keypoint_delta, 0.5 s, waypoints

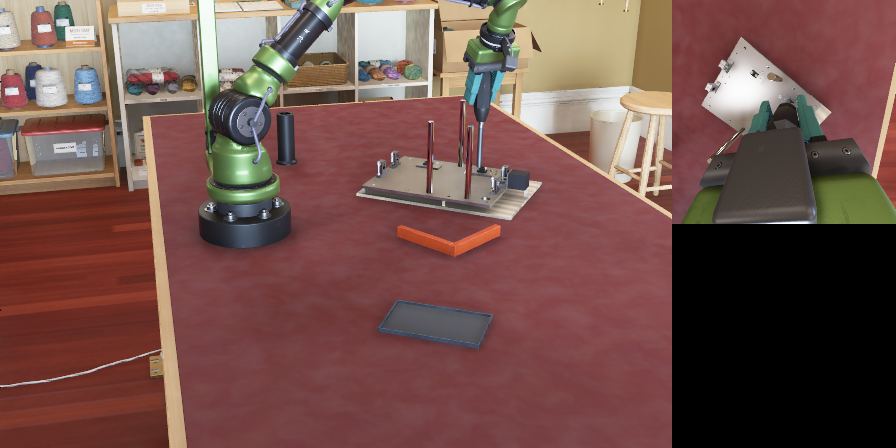R 289 429 1778, -14 93 35, 93 0 37, 37. Camera 617, 0 37 93, 100 1 0

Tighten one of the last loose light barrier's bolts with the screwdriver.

R500500500515499506484499494
